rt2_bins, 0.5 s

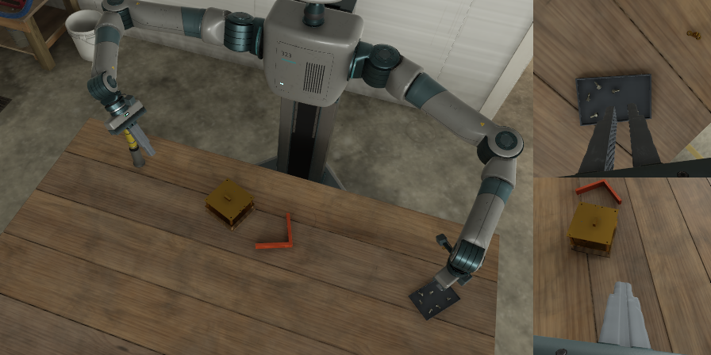R 481 -411 268, 18 55 -81, 95 -30 1, 0. L 546 621 116, -12 9 -99, -80 58 15, 16. Base. Camera 1238 229 1468, -54 -16 -82, -32 95 2

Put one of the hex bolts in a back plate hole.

0 128 128 128 128 128 128 254 136 120 112 107 189 4 223 128 128 128
